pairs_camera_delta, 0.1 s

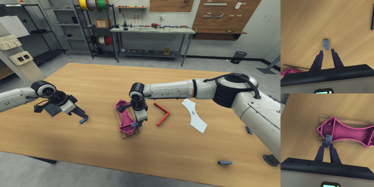R -8 178 567, 1 71 70, -34 -66 67, 21. L -356 133 591, 15 58 80, -74 -47 48, 36. Base. Head 0 44. Camera 554, 0 -72 -69

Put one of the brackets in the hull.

R: position x=+0 y=-1 z=+1 grip=-10 | base forward=+0 left=+0 turn_left=+0.0
